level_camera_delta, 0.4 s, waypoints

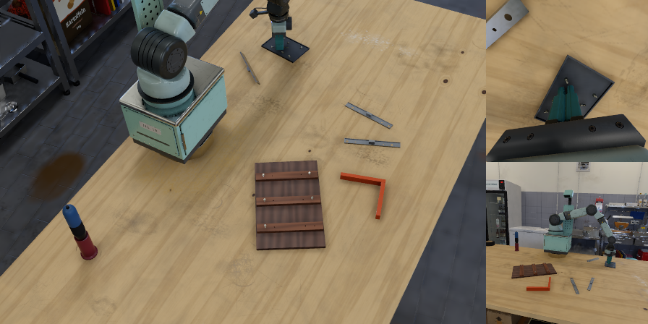R 42 1449 1751, 1 100 0, 3 0 100, 5. Camera 1465, -5 77 64, 100 6 0

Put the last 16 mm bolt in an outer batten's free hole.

R501491500500500501498
